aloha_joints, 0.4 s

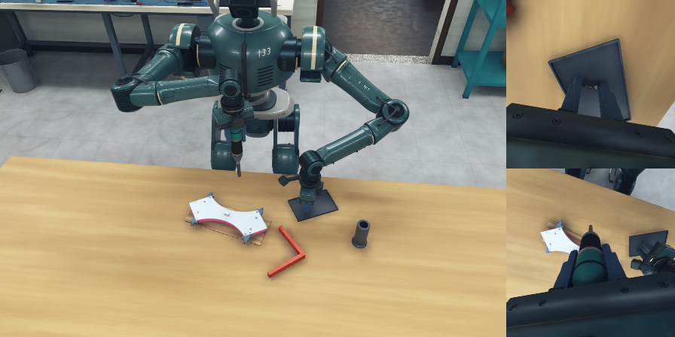R joints 96 18 -81 114 -80 97 -112, 332 -9 262, -1 0 -100, -48 88 0, 36. L joints 56 55 -82 113 -116 80 -35, 375 226 15, -1 0 -100, -100 8 1, 27. Torso joints 381. Base. Camera 1281 192 1123, -69 -11 -72, -12 99 -4
[0.974, 0.952, -1.433, 1.973, -2.021, 1.388, -0.616, 0.24, 1.671, 0.311, -1.420, 1.983, -1.404, 1.698, -1.949, 0.33, 0.381, 0.000, 0.000, 0.000]

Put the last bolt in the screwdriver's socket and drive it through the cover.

[0.977, 0.954, -1.431, 1.977, -2.018, 1.392, -0.615, 0.34, 1.673, 0.311, -1.418, 1.983, -1.402, 1.700, -1.949, 0.24, 0.381, 0.000, 0.000, 0.000]
